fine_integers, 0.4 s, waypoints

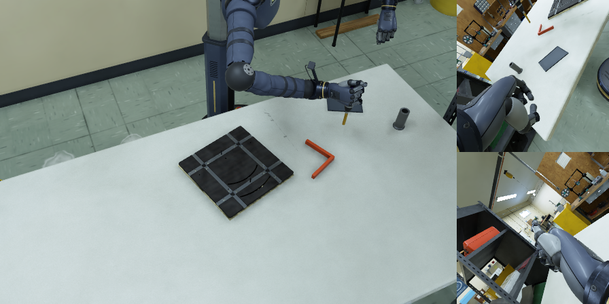R 564 -299 318, 78 61 14, 58 -79 21, 0, tips 54 100 78, 22 35 62, 6 31 59, -11 27 54, -27 39 71. L 555 186 157, 0 0 -100, -23 97 0, 1, tips 18 -35 106, 18 -59 108, 6 -44 74, -10 -40 66, -21 -39 59. Base. Camera 547 -1583 1369, -23 60 -77, 93 37 0
56416,-29903,31831,-16856,-7875,-20905,0,5413,9977,7760,2234,3495,6174,555,3054,5912,-1144,2660,5354,-2738,3909,7143,55515,18560,15739,3563,-31210,-19,111,1753,-3528,10624,1830,-5901,10799,618,-4377,7385,-979,-3996,6583,-2106,-3872,5939,0,0,0

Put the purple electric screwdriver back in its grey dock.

65618,-18942,32235,-15375,-9234,-19389,0,5415,9978,7752,2205,3596,6121,530,3244,5856,-1086,2778,5133,-2767,3994,6870,55550,18579,15745,3570,-31211,-10,0,1759,-3547,10626,1829,-5882,10806,613,-4386,7404,-988,-3989,6507,-2110,-3867,5965,1,0,6
